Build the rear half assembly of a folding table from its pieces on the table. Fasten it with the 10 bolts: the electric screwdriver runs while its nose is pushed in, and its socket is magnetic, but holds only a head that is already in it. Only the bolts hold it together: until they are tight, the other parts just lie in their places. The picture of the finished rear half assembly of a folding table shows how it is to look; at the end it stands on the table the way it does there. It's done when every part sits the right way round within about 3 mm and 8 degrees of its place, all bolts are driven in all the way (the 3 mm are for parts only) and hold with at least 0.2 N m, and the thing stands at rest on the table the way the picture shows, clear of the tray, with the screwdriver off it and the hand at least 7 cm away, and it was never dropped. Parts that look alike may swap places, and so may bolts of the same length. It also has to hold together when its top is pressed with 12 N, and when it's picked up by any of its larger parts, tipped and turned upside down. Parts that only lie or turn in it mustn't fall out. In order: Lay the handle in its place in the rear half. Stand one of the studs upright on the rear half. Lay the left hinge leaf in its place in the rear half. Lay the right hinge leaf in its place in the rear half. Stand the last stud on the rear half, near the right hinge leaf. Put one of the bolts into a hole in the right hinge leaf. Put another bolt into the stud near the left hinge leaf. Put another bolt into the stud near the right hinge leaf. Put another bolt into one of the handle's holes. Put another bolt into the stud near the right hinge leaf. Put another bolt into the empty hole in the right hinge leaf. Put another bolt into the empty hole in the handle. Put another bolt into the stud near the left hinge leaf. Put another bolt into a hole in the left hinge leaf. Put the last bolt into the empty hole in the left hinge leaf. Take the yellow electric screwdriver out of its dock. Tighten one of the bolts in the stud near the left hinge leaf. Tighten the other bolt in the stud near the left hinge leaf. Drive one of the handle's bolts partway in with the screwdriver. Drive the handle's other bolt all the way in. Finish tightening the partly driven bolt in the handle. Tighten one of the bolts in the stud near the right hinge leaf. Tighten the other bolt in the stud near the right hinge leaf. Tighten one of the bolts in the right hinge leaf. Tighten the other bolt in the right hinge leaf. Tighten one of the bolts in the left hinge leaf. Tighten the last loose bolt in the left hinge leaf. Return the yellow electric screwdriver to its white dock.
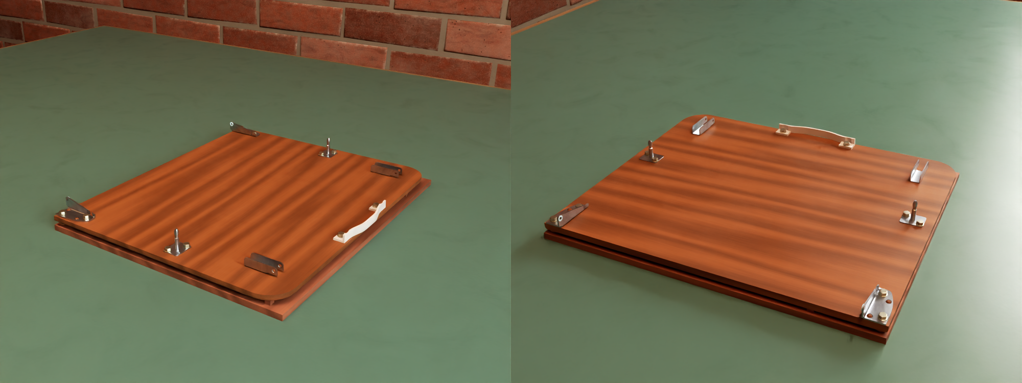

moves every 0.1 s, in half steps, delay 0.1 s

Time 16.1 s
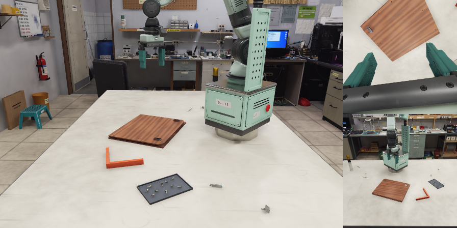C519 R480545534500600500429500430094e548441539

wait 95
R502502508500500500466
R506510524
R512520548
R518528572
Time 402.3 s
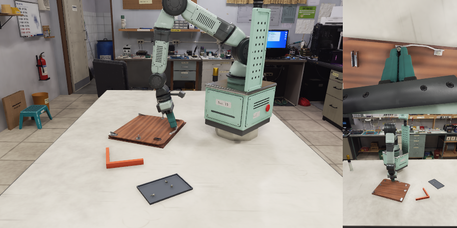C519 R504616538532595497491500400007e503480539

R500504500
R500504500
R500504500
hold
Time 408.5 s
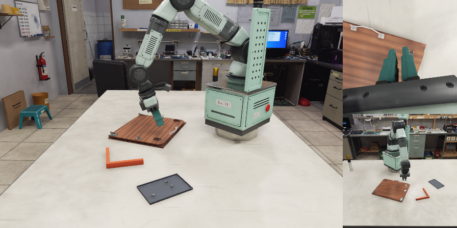C519 R489602506537593504510500401013e507477520

R483500405500484496500
R488502409500486496500
R490502410501486497500
R493504422501488497500
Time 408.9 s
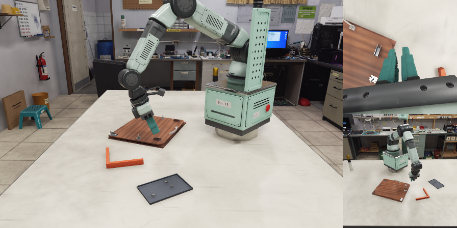C519 R485602486540591509522500402013e507484509

R496504434499490498500
R498504454499494498500
R498502467499496498500
R500502482
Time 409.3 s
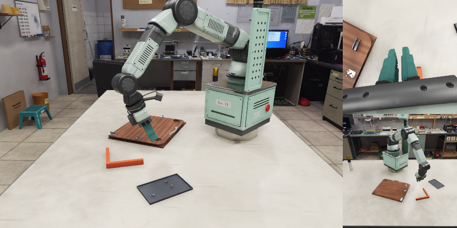C519 R485602473541591512528500404013e507491501

R500500491
hold
hold
hold
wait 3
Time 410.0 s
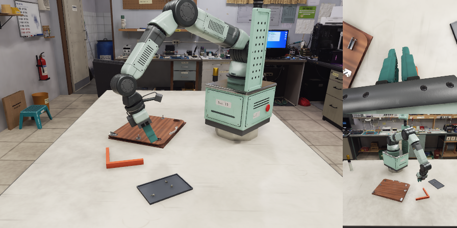C519 R484602471541591511528499404013e507492499

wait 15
Re485504524
Re473510546
Re469514553
R500500500e471518552
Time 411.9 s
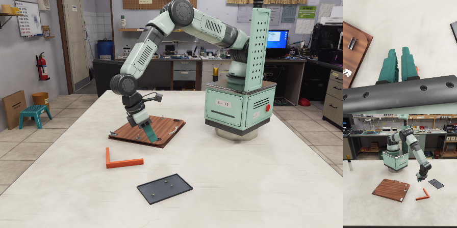C519 R484602471541591512528499404013e505493504

Re473522551
Re473528551
Re474532548
Re476538549
